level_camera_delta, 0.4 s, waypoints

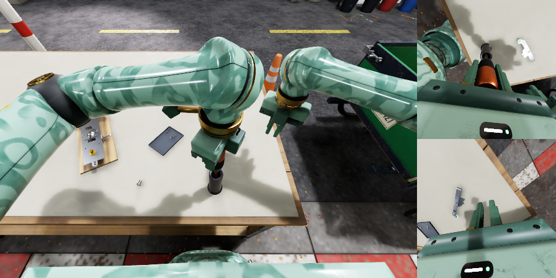R 199 404 317, 0 100 0, 87 0 -50, 14. L 15 333 185, -3 100 2, 49 0 87, 36. Base. Camera 526, 0 81 58, 100 0 0

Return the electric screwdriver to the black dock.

R500500500 L501533499500500500465 B500500500
